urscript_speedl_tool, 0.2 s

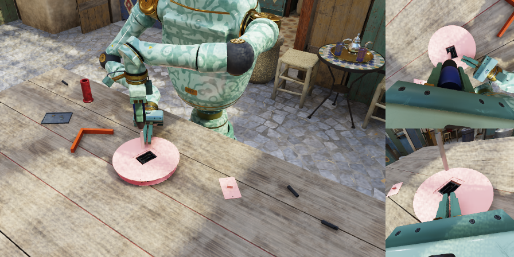R -158 775 968, 2 37 -93, -100 0 -2, 6. L -163 606 891, -1 100 -1, -16 1 99, 37. Base. Camera 836, 1 60 80, 100 -1 0

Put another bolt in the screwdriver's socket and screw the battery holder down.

speedl(in_tool([0.073, 0.106, -0.090, 0.00, 0.00, 0.00]), a=5) # right
rq_move(237) # right
speedl(in_tool([0.000, 0.001, -0.004, 0.00, 0.00, 0.00]), a=5) # left
rq_move(192) # left
set_base([0.000, 0.000, 0.00])
